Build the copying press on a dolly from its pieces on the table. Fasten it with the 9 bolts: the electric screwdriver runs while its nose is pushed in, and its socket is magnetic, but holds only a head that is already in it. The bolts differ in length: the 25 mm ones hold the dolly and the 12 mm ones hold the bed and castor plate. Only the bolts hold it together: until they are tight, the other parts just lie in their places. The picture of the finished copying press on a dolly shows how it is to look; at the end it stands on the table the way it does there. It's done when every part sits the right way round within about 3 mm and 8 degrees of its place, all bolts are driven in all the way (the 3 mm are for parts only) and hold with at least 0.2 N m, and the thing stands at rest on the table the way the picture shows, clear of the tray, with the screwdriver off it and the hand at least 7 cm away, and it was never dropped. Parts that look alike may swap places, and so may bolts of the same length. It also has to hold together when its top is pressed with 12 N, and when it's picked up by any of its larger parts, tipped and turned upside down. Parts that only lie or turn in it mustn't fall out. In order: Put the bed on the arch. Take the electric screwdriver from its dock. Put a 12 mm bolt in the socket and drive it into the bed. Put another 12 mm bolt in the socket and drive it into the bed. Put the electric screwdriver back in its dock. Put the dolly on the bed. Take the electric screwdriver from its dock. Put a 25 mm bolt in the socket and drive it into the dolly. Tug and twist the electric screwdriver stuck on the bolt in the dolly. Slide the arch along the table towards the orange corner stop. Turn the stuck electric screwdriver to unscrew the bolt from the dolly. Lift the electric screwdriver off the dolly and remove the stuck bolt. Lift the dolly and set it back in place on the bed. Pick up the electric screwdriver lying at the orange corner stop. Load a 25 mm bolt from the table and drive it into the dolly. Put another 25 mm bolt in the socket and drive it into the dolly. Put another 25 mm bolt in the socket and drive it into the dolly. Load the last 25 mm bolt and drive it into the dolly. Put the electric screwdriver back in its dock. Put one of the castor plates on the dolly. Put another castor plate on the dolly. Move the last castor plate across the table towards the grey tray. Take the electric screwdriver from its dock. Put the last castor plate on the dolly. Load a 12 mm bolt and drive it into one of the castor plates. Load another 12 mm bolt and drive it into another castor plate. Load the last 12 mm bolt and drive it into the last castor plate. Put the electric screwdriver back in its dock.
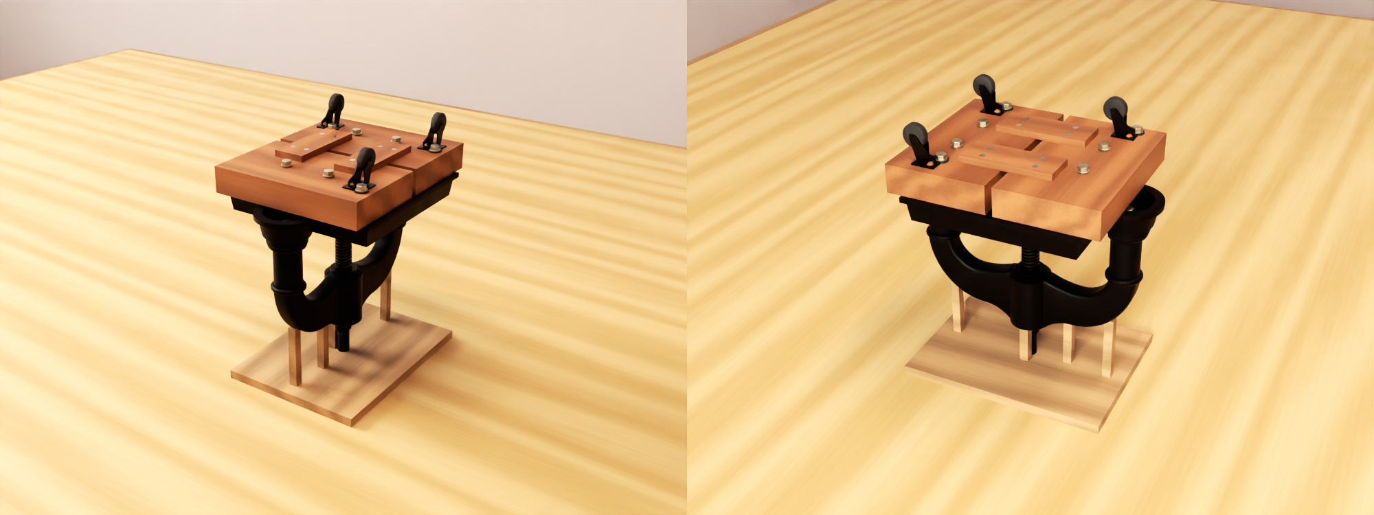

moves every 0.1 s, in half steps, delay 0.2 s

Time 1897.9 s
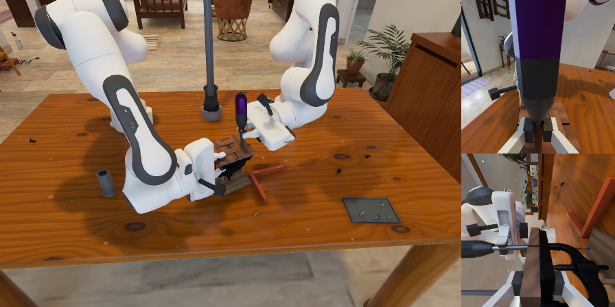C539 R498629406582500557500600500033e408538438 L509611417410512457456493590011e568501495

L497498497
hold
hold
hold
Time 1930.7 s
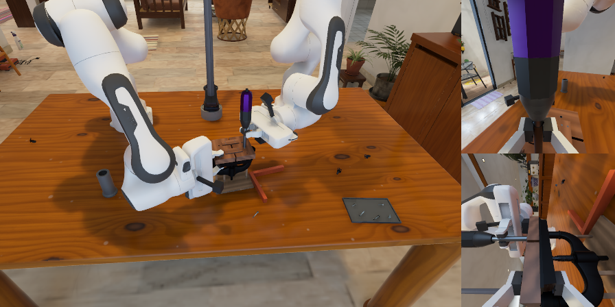C539 R496629409582500557500600500034e407537439 L511611417414498450450503586010e571503490

hold
hold
hold
hold
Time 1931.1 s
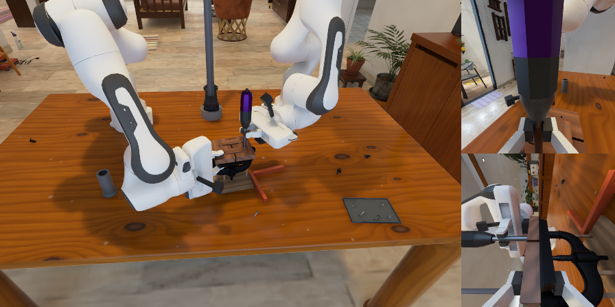C539 R496629408582500557500600500034e407537439 L511611417414498449449503586010e571503490

hold
hold
hold
hold
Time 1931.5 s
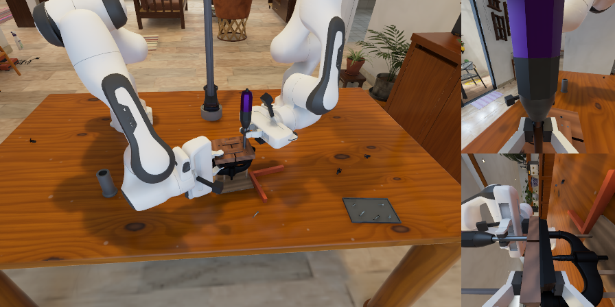C539 R496629409582500557500600500033e407537439 L511611417413498450450503586010e571503490

hold
hold
hold
hold
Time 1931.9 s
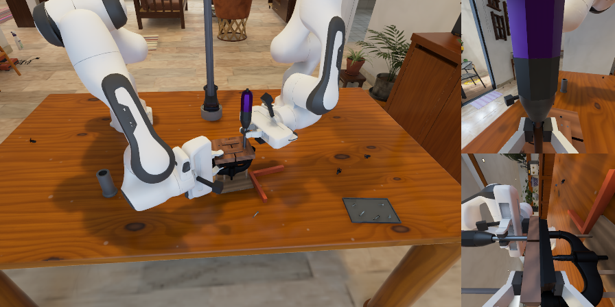C539 R496629409582500558500600500033e407537439 L511611417414498449449503586010e571503490

hold
hold
hold
hold
